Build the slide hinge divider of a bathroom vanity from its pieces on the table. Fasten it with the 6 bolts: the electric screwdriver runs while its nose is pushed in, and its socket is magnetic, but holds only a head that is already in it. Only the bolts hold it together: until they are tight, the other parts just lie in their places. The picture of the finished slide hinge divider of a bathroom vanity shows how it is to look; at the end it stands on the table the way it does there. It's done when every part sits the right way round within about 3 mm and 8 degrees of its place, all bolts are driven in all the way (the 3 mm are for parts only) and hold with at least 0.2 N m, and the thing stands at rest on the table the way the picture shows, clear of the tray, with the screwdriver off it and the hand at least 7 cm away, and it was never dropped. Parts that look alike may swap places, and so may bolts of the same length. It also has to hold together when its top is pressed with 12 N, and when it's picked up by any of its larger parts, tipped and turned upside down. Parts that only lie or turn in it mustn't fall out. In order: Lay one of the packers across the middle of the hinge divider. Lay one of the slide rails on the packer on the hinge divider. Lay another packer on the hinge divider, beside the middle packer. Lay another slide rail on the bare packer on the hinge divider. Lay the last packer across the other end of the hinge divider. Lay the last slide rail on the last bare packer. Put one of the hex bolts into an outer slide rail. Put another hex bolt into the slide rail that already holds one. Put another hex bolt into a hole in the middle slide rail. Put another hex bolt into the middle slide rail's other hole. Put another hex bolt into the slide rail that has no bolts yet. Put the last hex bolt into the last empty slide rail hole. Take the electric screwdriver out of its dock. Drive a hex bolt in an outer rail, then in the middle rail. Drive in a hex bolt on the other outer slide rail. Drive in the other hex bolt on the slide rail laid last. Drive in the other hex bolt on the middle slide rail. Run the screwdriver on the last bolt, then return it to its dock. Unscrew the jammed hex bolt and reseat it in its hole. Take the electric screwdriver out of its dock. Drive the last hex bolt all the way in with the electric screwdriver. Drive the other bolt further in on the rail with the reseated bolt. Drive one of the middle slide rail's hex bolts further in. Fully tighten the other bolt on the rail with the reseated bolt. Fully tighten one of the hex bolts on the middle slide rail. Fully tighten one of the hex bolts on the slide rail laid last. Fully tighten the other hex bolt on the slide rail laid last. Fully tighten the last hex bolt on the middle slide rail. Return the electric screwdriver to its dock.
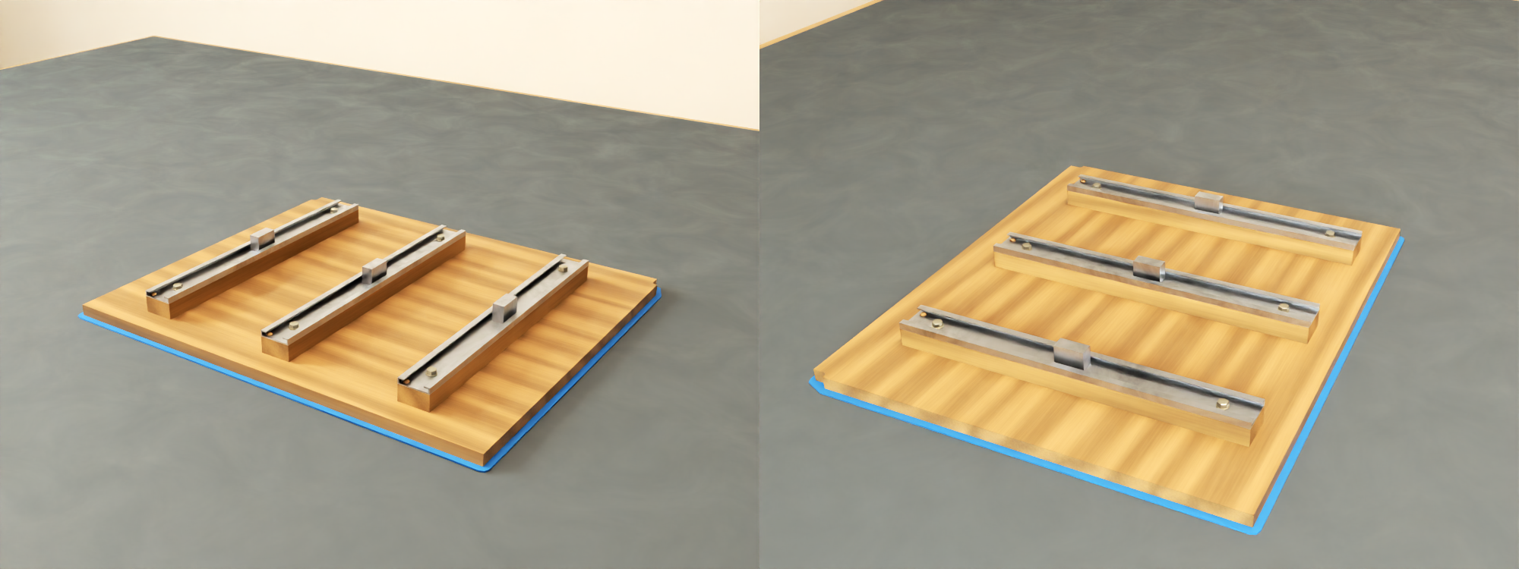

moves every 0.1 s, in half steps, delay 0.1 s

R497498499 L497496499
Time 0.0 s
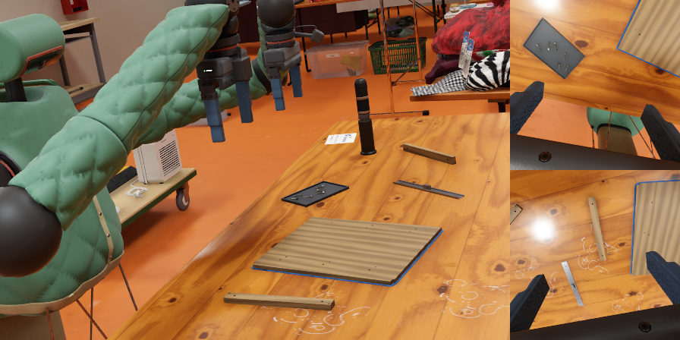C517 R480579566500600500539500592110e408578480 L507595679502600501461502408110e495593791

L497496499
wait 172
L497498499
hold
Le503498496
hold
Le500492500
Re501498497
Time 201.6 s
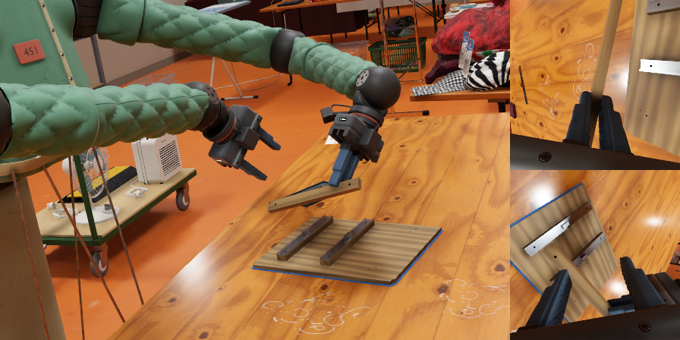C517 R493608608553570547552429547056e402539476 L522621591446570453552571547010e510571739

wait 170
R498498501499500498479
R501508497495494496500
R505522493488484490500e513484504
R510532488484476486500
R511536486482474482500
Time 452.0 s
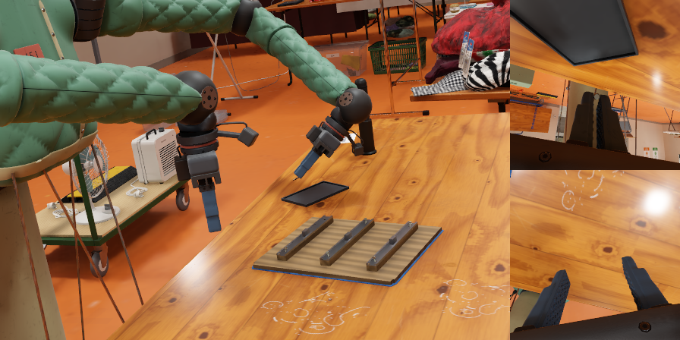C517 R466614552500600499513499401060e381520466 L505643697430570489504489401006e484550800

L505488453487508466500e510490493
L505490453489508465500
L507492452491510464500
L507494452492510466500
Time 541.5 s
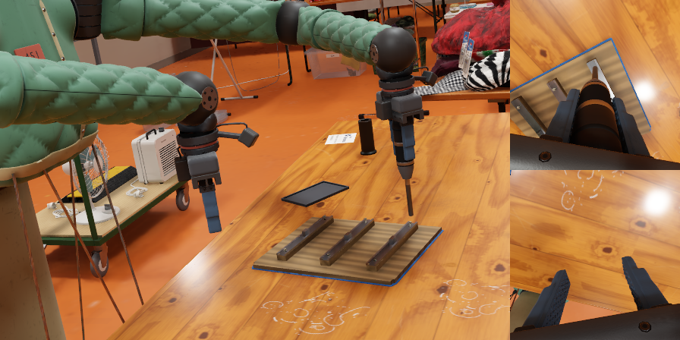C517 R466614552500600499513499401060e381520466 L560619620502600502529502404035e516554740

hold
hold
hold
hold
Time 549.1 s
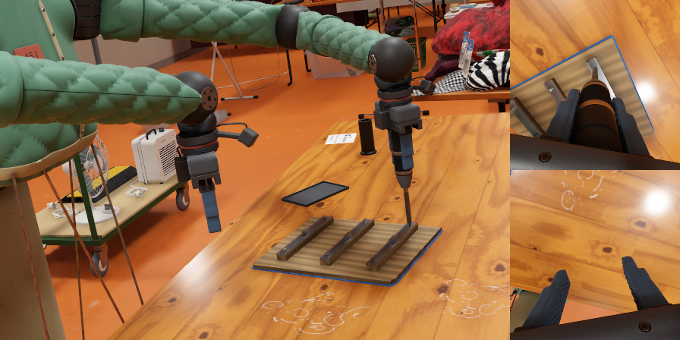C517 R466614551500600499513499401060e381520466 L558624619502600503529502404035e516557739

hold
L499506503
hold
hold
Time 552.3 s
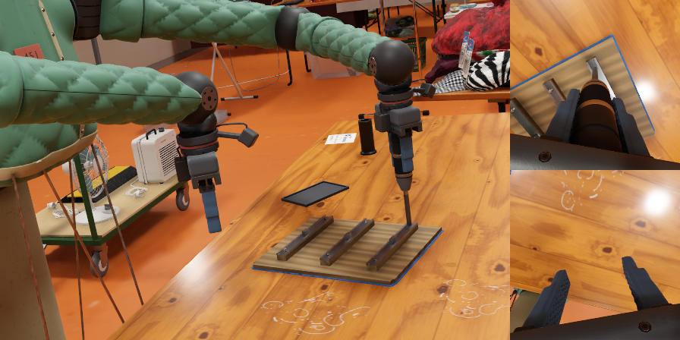C517 R466614551500600499513499401060e381520466 L558625619502600502529502404035e516558739

hold
hold
hold
hold
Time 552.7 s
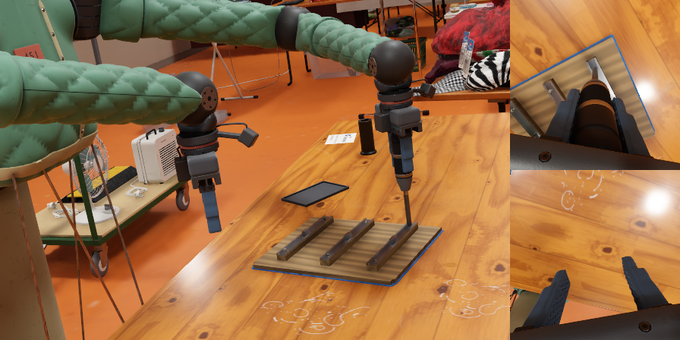C517 R466614551500600499513499401060e381520466 L558625619502600502529502404035e516558739

hold
hold
hold
hold
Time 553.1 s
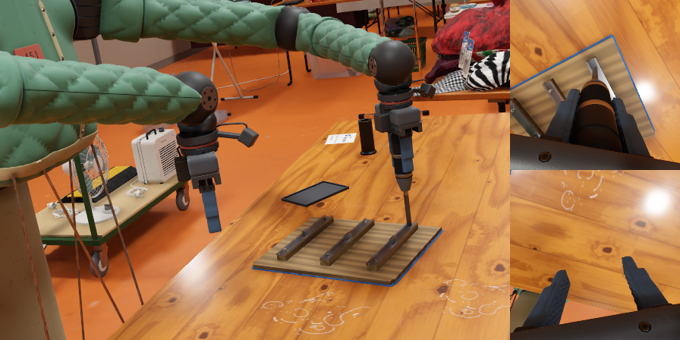C517 R466614551500600499513499401060e381520466 L558625619502600502529502404035e516558739

L499498503
L499486503
L493470508
L481452516
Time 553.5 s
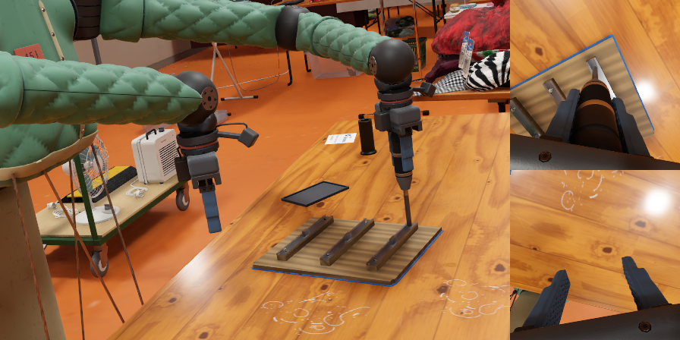C517 R466615551500600499513499401060e381520466 L558624619502600502529502404035e516557739

L463448528
L440468542e490492539
L434490547
L440498544
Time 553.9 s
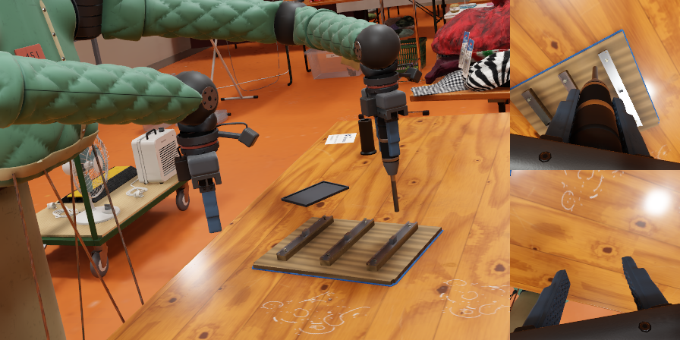C517 R466614552500600499513499401060e381520466 L551617624502600502529501404035e514554747

L453502535
L469500523
L480500514
L488500511
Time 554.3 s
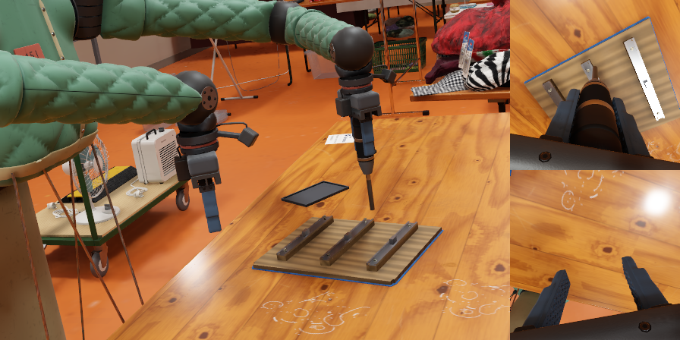C517 R466614552500600499513499401060e381520466 L541617632502600502529501404035e511555756

L490502507
L493502504e503502492
L497502504
L499498503
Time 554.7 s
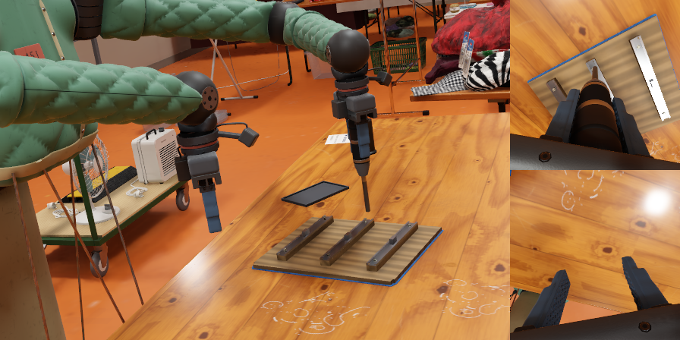C517 R466614552500600499513499401060e381520466 L539619633502600502529502404035e510555757

hold
hold
hold
hold
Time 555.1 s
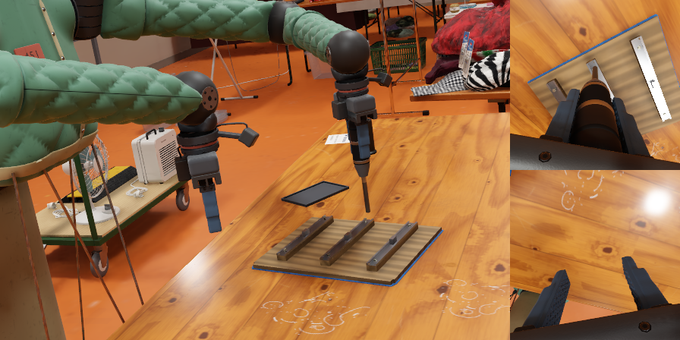C517 R466614552500600499513499401060e381520466 L539619633502600502529502404035e510555757

hold
hold
hold
hold
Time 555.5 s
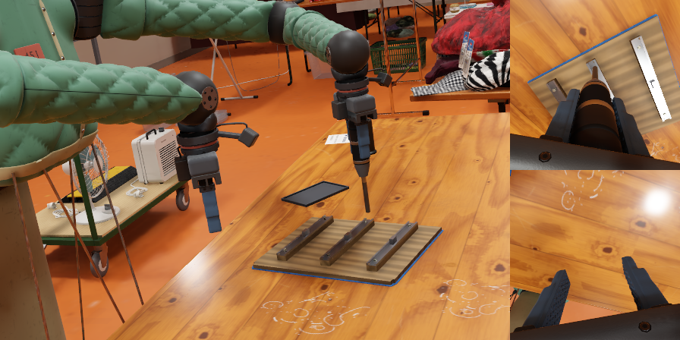C517 R466614552500600499513499401060e381520466 L539619633502600502529502404035e510555757

hold
hold
hold
hold
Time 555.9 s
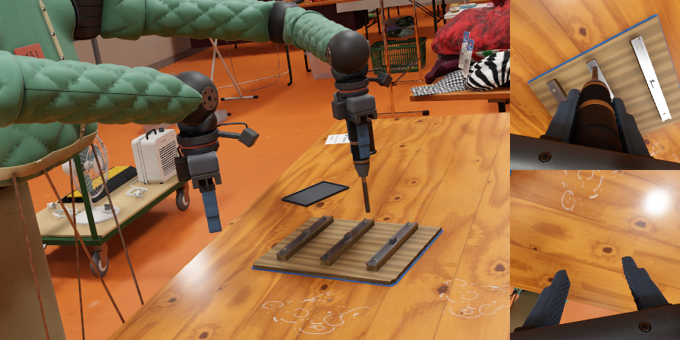C517 R466614552500600499513499401060e381520466 L539619633502600502529502404035e510555757

hold
hold
hold
hold
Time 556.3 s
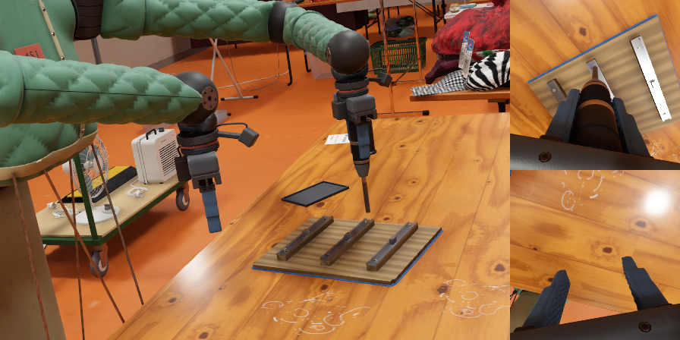C517 R466614552500600499513499401060e381520466 L539619633502600502529502404035e510555757

hold
hold
hold
hold
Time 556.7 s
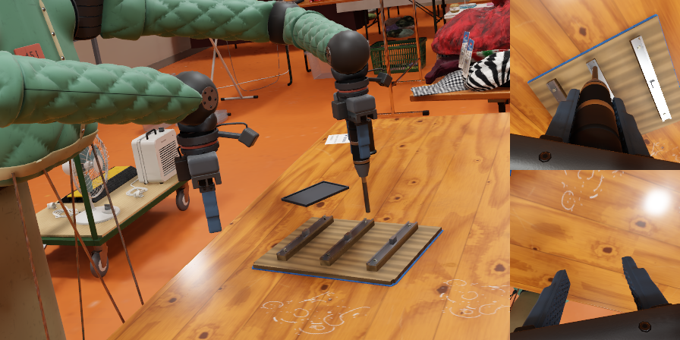C517 R466614552500600499513499401060e381520466 L539619633502600502529502404035e510555757

hold
hold
hold
hold
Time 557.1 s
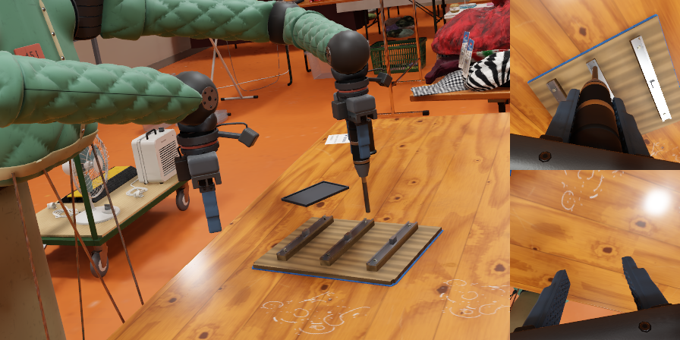C517 R466614552500600499513499401060e381520466 L539619633502600502529502404035e510555757

hold
hold
hold
hold
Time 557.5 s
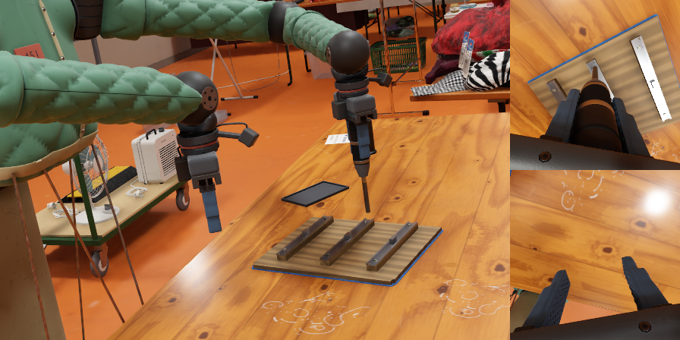C517 R466614552500600499513499401060e381520466 L539619633502600502529502404035e510555757

hold
hold
hold
hold
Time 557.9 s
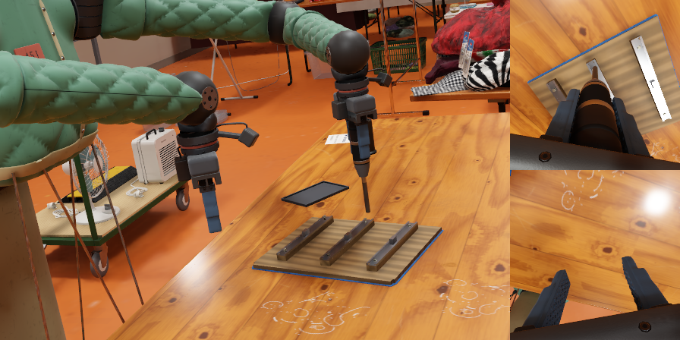C517 R466614552500600499513499401060e381520466 L539619633502600502529502404035e510555757

hold
hold
hold
hold
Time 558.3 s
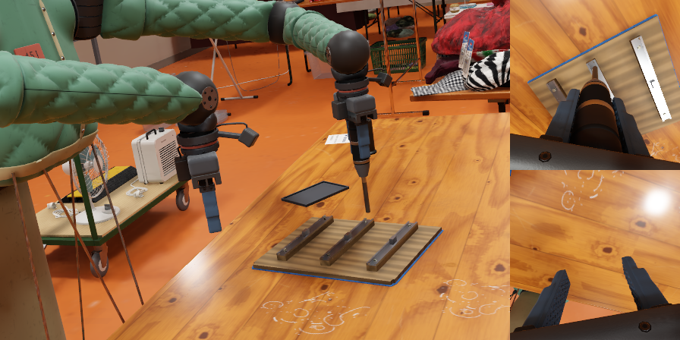C517 R466614552500600499513499401060e381520466 L539619633502600502529502404035e510555757

hold
hold
hold
hold
